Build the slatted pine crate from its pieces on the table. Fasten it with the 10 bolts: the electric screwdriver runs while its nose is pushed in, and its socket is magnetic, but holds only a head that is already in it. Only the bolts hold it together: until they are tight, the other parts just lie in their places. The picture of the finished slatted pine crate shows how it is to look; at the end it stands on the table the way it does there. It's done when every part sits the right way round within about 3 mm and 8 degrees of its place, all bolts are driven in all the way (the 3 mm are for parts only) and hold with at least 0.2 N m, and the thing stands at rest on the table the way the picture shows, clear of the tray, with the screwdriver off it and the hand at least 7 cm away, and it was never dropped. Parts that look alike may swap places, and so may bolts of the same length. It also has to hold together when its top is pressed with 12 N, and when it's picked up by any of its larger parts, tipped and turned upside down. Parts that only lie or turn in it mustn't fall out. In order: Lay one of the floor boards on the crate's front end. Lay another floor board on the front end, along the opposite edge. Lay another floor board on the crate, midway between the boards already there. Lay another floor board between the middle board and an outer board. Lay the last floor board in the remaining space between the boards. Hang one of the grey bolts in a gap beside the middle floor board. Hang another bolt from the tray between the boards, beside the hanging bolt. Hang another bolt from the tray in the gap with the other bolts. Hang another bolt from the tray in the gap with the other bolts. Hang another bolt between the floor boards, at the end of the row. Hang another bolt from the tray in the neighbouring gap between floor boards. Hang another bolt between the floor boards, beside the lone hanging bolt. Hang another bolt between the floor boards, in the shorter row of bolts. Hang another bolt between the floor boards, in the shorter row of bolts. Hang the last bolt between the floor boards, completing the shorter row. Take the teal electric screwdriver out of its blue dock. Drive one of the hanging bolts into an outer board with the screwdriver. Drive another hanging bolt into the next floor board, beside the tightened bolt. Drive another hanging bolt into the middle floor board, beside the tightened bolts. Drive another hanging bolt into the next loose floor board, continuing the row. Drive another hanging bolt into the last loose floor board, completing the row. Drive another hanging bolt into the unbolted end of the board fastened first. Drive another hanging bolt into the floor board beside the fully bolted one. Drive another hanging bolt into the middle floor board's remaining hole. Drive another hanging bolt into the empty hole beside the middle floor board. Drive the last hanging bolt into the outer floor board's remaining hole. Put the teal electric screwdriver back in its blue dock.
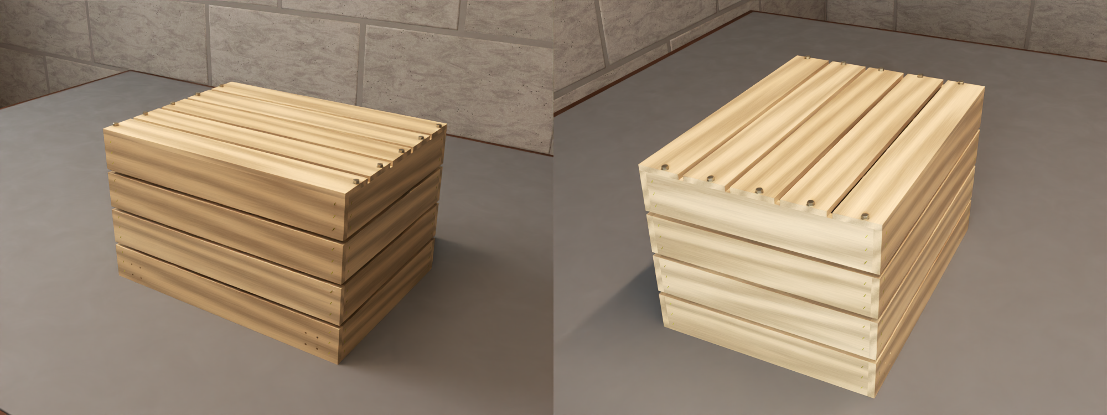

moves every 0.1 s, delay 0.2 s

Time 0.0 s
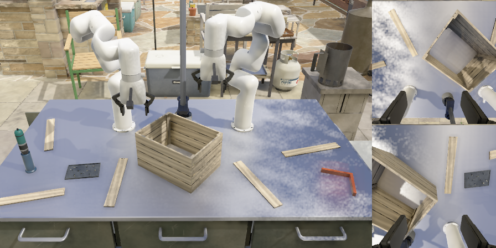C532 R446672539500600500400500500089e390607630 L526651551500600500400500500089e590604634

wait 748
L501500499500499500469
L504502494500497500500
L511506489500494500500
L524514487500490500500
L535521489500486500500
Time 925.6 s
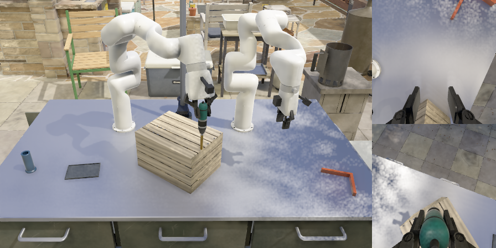C532 R515656512515590460407499464034e430607611 L603686544500600500518500402051e582606647

hold
hold
hold
hold
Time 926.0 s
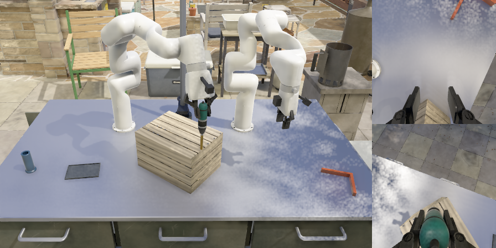C532 R515656512515590460407499464034e430607611 L603686544500600500518500402051e582606647

R500508500
hold
R499507500
hold
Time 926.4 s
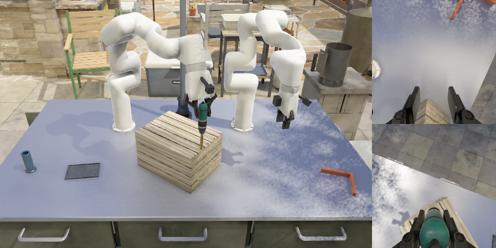C532 R515656512515590459407499463034e430607611 L603686544500600500518500402051e582606647

hold
R500508500
hold
R500508501
R501504501
R501501500
R501500500
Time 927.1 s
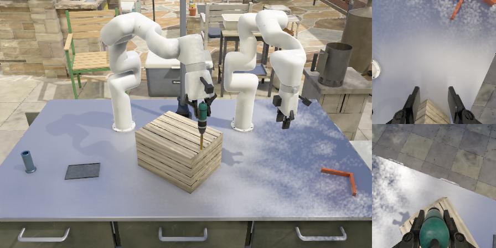C532 R515656512515590459407499464034e429607611 L603686544500600500518500402051e582606647

R500498501
R500497501
R501496500
R501495500
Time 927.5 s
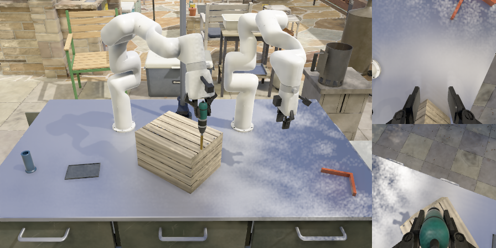C532 R515655512515590459407499464034e429607611 L603686544500600500518500402051e582606647

R501493501
R501491501
R501491501
R499493500
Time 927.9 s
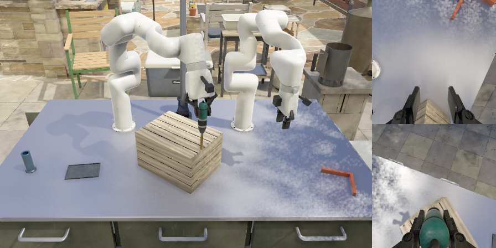C532 R515654512514590459407499464034e430607611 L603686544500600500518500402051e582606647

R498489500
R490482504500501500500
R480480510500502500500
R469482516500502500500
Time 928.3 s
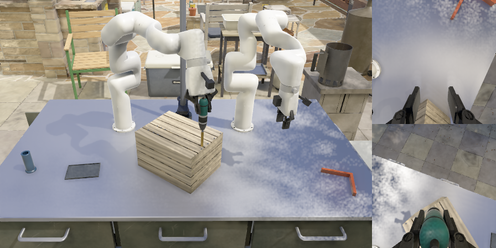C532 R515650513515590460407499464034e430607611 L603686544500600500518500402051e582606647

R461487521500502500500
R457490523500503500500
R458494524501503500500
R457499524
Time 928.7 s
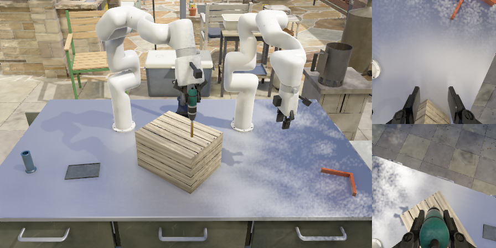C532 R503643519514590459406499466034e421604621 L603686544500600500518500402051e582606647

R455501524500503500500
R458502523500503500500
R460506523501502501500
R466510518501502501500
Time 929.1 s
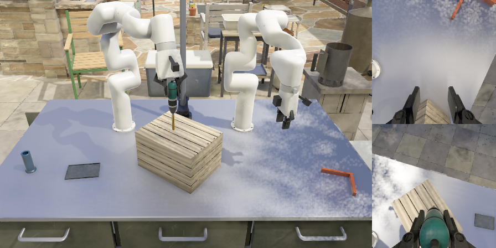C532 R484642530513590458405500470034e408604636 L603686544500600500518500402051e582606647

R476513513500502500500
R488512507
R495508502
hold
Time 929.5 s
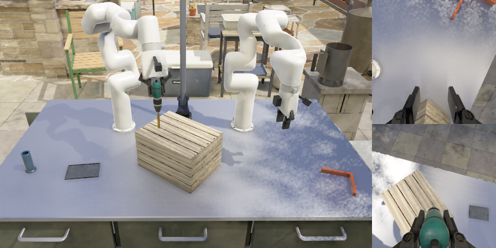C532 R470647538511590458404499473034e399607648 L603686544500600500518500402051e582606647

hold
hold
hold
hold
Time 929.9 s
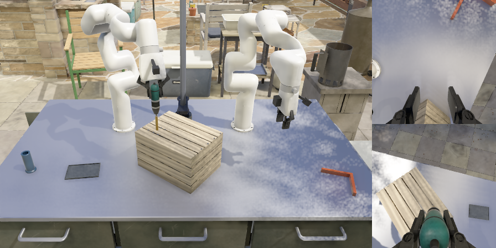C532 R468649539511590458404499473034e398608649 L603686544500600500518500402051e582606647

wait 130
R501500501500500501500
R504504504498500502500
R507508508495500504500
R507509509494500504500
R506508508494500504500
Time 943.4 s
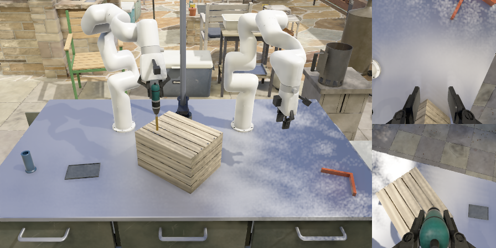C532 R469650539510590457404498473034e398608649 L603686544500600500518500402051e582606647

R504506505496500503500
R503505504
R500502501
R500502500
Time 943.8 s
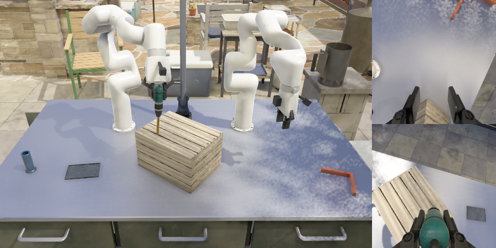C532 R472654542504587450404490474034e398609652 L603686544500600500518500402051e582606647

hold
R500501500
hold
hold
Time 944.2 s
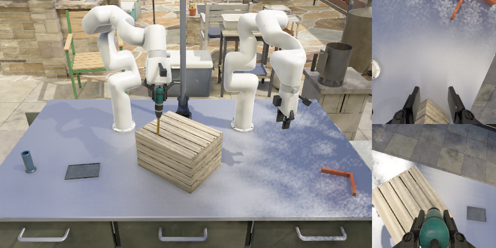C532 R472655542504587450404490474034e398609652 L603686544500600500518500402051e582606647

hold
hold
hold
hold
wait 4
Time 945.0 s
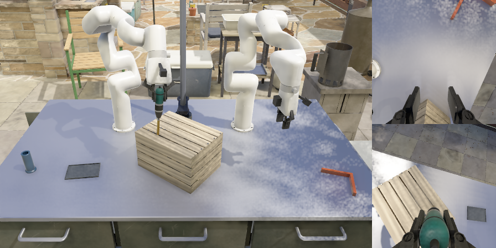C532 R472655542504587450404490474034e398609652 L603686544500600500518500402051e582606647

hold
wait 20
R499499500
hold
hold
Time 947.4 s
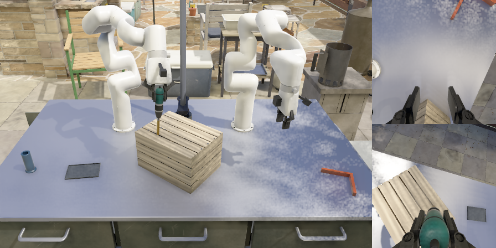C532 R472655542504587450404490474034e398609652 L603686544500600500518500402051e582606647

R500500501
R500501501
R501502501499500501500
R502504502498500501500
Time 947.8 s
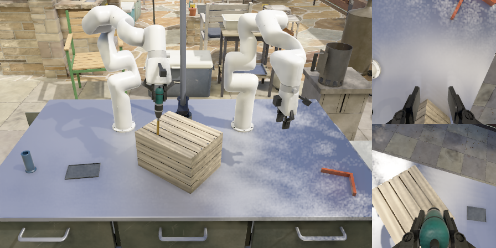C532 R472655543504586450404490474034e398609652 L603686544500600500518500402051e582606647

R503505503498500502500
R503505503498501502500
R502507503497500502500
R502506504497500502500
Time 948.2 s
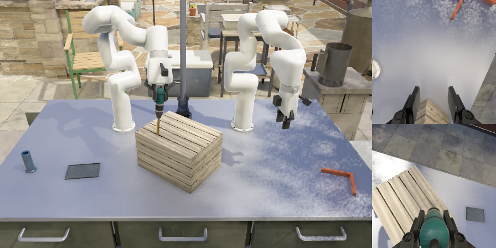C532 R473656544502585447404486474034e398609653 L603686544500600500518500402051e582606647

R502505504497500503500
R503507505497500503500
R502507504497501503500
R503506505496500503500
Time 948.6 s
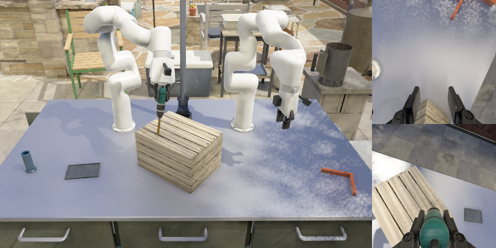C532 R474656545499582443405482475034e399609655 L603686544500600500518500402051e582606647

R503506505497500503500
R502506504497501503500
R500505502
R497501499503500500500
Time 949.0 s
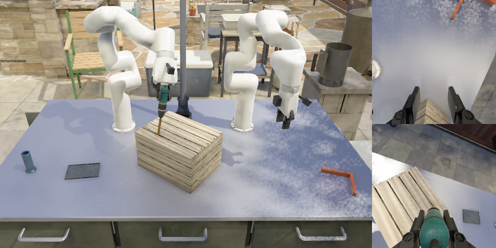C532 R476657548496579438406477476034e399610656 L603686544500600500518500402051e582606647

R493497494507500497500
R491495490509501495500
R491492488509500493500
R492490487509500493500
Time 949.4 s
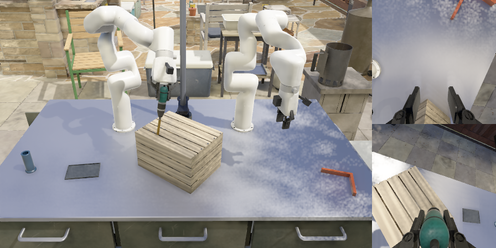C532 R475656546498581442405480475034e399610656 L603686544500600500518500402051e582606647

R492488486509500492500
R490491486509500493500
R492491489507500494500
R496489495
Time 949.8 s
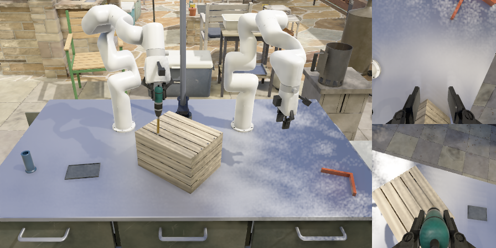C532 R471653541507589454404494474034e398608651 L603686544500600500518500402051e582606647

R503484495
R512481490
R520481482
R529487475500499500500
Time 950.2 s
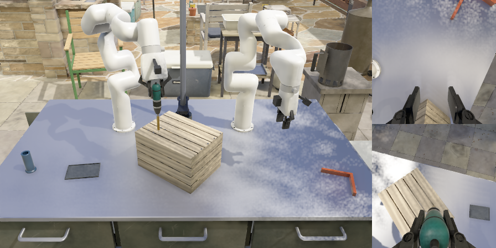C532 R470647537511590458404499474034e399607648 L603686544500600500518500402051e582606647

R535493470
R537496469
R537496468499499500500
R536498467
